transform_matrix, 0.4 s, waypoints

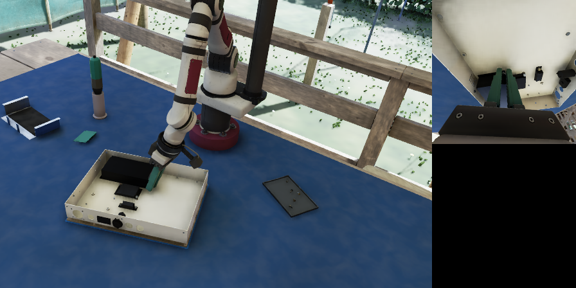R 348 20 32, 12 -28 -95, 99 11 9, 10. Camera 969 546 768, -71 -39 -58, -54 84 9
matrix: -0.077 0.990 0.116 0.348 0.954 0.107 -0.279 0.020 -0.289 0.089 -0.953 0.032; gripper: 0.010

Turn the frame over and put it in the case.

matrix: -0.080 0.990 0.114 0.351 0.953 0.109 -0.283 0.022 -0.293 0.086 -0.952 0.063
